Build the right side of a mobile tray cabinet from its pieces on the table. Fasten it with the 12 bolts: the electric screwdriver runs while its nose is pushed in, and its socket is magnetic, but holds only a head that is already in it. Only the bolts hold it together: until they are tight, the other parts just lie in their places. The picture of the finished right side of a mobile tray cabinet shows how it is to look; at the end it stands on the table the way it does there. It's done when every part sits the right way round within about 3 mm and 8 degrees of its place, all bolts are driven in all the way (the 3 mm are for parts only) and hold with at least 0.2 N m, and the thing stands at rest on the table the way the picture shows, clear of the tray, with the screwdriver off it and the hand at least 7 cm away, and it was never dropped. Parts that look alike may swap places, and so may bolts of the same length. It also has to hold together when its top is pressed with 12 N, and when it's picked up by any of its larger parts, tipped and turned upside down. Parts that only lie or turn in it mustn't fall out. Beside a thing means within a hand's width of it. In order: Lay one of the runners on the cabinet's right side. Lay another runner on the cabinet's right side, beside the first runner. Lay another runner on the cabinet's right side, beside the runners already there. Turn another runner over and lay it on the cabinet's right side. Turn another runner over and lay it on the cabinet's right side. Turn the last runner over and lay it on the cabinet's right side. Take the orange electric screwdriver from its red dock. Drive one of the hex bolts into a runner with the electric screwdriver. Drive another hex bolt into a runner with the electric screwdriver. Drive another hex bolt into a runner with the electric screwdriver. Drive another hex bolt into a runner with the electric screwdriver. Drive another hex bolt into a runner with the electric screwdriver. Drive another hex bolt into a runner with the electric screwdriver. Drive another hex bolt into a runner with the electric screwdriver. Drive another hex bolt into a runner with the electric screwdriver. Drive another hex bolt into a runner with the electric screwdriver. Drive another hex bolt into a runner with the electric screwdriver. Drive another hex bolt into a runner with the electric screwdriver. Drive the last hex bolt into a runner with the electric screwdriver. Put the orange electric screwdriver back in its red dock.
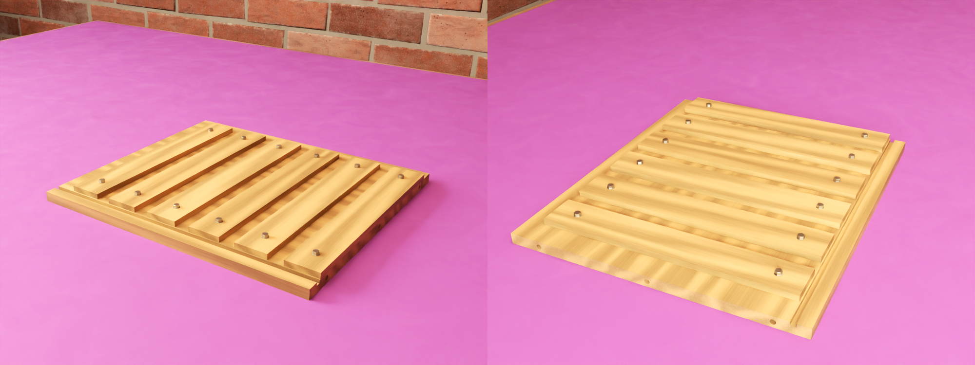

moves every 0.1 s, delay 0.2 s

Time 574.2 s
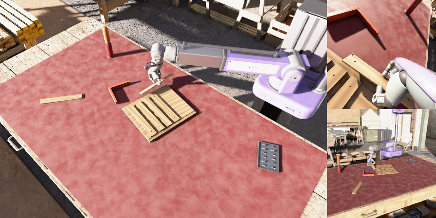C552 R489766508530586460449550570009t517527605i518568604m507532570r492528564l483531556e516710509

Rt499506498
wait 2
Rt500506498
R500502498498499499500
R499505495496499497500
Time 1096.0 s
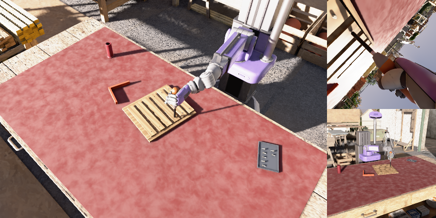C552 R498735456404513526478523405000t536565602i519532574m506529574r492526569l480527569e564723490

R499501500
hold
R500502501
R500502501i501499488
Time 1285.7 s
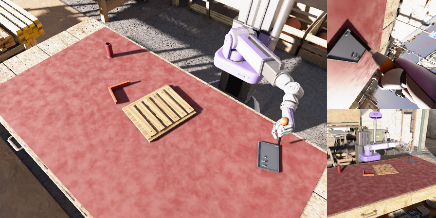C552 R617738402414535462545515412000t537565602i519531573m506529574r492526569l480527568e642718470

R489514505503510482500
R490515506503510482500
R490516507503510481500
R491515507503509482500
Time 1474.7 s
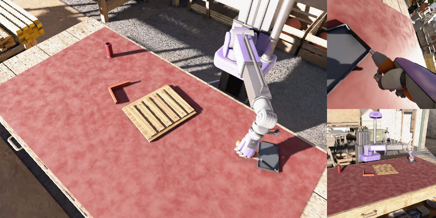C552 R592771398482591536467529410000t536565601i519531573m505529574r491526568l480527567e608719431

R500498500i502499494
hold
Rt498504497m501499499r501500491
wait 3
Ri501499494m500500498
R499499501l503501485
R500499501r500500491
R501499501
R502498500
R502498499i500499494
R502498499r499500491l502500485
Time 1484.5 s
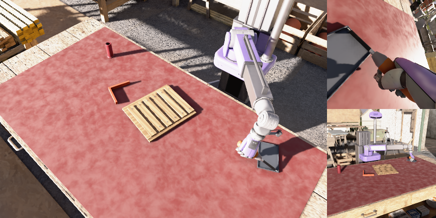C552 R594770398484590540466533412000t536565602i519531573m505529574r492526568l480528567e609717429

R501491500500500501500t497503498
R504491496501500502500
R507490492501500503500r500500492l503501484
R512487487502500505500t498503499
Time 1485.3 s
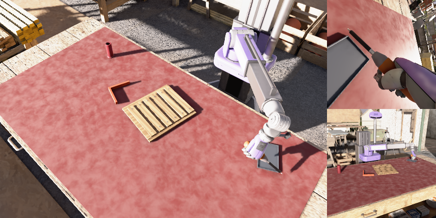C552 R598763393477587543463533413000t536565602i519531574m505529574r492526568l480528567e615713423

R501496499
R500497501500500500500l502500485
Ri500499493
R500498501
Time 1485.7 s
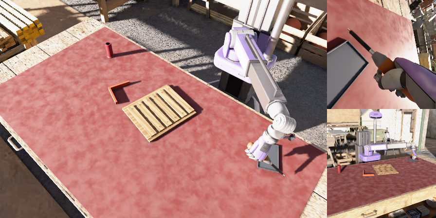C552 R600762391476587544462533414000t536565602i519531574m505529574r491526568l480528567e619712420

hold
hold
Rr500500492
hold
Rr501500492
hold
Ri501499493
hold
Rt499504498
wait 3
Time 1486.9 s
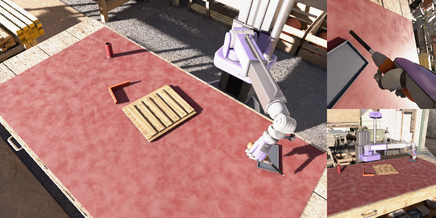C552 R600762391475586544462533414000t536565602i519532574m505529574r492526568l480528567e619712420

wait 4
Rr500500492
hold
Rm501500498
hold
Rt498503497
Rr499500492
Ri502499493
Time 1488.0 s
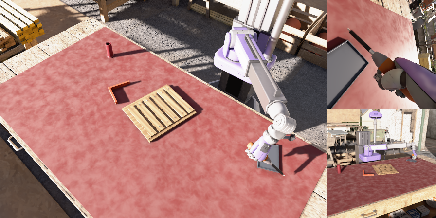C552 R600762391475586544462533414000t536566601i519532574m506529574r491526568l480527567e619712420

hold
Rt498503499m500499498
hold
Rm499500498
Rt498503499i501499493r500500492
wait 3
Ri500499493r501500492
hold
Rl503501485
R499496501
R496493502499499500500
R488489504499497500500
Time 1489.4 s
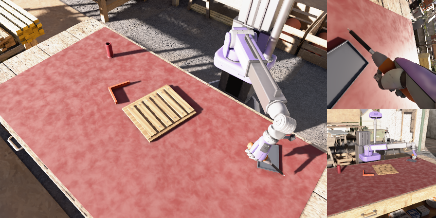C552 R600762391475586544462533414000t536565602i519532573m505529574r492526568l480528567e619712420

R478486507499495501500
R466485510499493501500r500500492
R454486512499492502500i501498493m501499499
R447486513499491503500
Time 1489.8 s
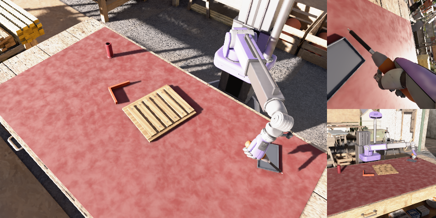C552 R595759392473586543465533412000t536565602i519532573m505529574r492526568l480528567e615709421

R444486512498490504500l502500485
R443485512498489505500
R443486512499489505500m500500498r499500492
R443487513499489506500
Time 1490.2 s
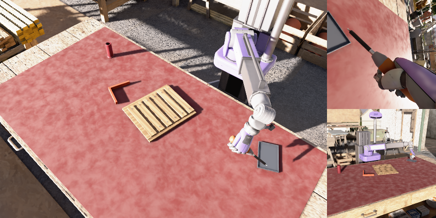C552 R572753397464585537476530408000t536565602i519531574m506528574r492526568l480528567e595705430

R441488515499489507500
R442487515499490507500i501499493
R445486515499490508500
R448484515499490508500r500500492
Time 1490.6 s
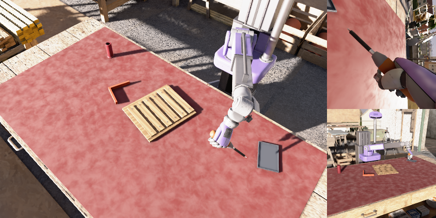C552 R552750400453582531486528405000t536565602i519531574m506529574r491526568l480528567e582704435

R449483516500490509500m499500498
R448484517500490510500
R448486518500490511500
R446486519501491511500
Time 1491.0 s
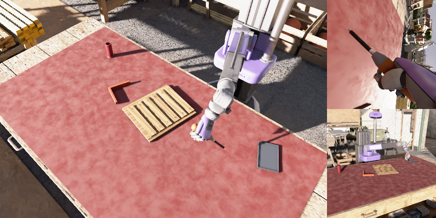C552 R527743406439575523498527404000t536565602i519531574m505529574r491526568l480528567e562701445

R445486518501491512500r501500492
R444486518502491513500
R446487519502491514500
R447487521503491514500m501501499
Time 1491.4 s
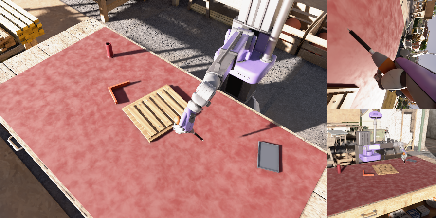C552 R505738412425564515506529404000t536565602i519531574m505529574r492526568l480528567e548701453

R450490521503492515500
R453493519504493515500r500500492
R458497518504494514500
R467501516503496511500m500500498
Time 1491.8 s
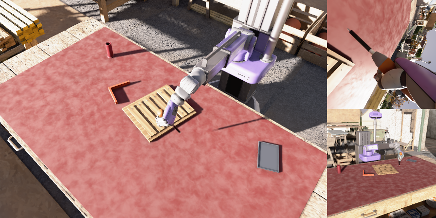C552 R484734419412547508510535407000t536565602i519531573m506529574r492526568l480528567e535703461

R480504511502497507500i501500493
R491505505
R497503502
R499500502500500500500
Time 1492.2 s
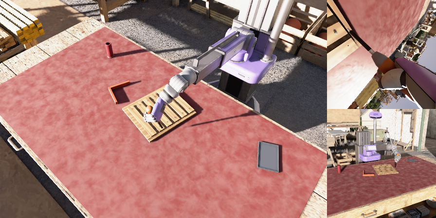C552 R472734424406535505510540409000t536565602i519531573m506529574r492526568l480528567e529707465

Rr499500492
Rm500499498
Rt498503499
Ri501499494
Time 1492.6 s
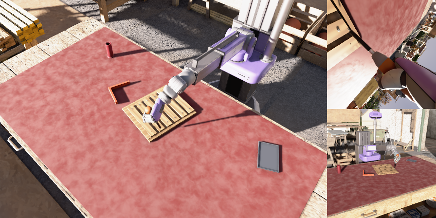C552 R471735424406534505510541409000t536565602i519532573m506529574r491526568l480528567e529708466

Rr500500492
R501498501500500499500m499500498
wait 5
Rm501500498
hold
hold
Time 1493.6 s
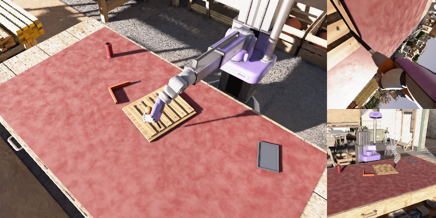C552 R471735424406534505510541409000t536565602i519532574m505529574r491526568l480528567e529708466

Rr501500492
R498498501
R496498501l503501485
R490499500r500500492
R484500499
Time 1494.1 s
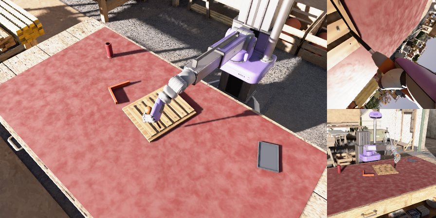C552 R470735424406534505510541409000t536565602i519532574m506529574r492526568l480528567e528708465

R481500498t497503498
R481500498m500499499
R485499498
R490498499t498503498
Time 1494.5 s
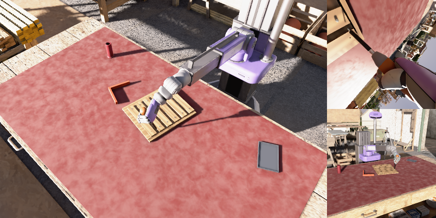C552 R464736423406534505510541409000t536565602i519532574m506529574r492526568l480528567e522709464

R494499500
R496500500l502500485
R498501500
R499501500r499500492
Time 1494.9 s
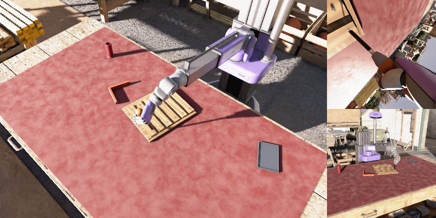C552 R460736422406534505510541409000t536566601i519532574m506528574r492526568l480528567e519709463

Rm499500498
hold
R500499501
Ri500499494r500500492
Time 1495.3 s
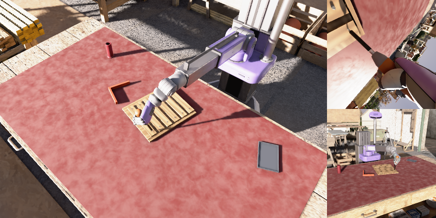C552 R460737422406534505510541409000t536566601i519532574m505529574r491526568l480528567e519710463

hold
Rm501500498
hold
Rt499502499
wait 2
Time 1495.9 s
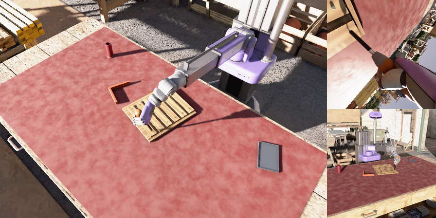C552 R460737422406534505510541409000t536565601i519532574m506529574r491526568l480528567e518710463

Ri501499494
R499498500r501500492
R498499500
R498499500
R499499500
R499499500
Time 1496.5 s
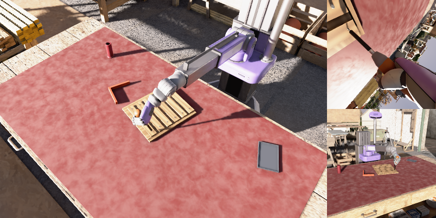C552 R459737422406534505510541409000t536565601i519532573m506529574r492526568l480528567e518710462

R499498500m500501498r500500492
R499498500
R500498501499501501500
R503496503497501503500i501498494m500500498
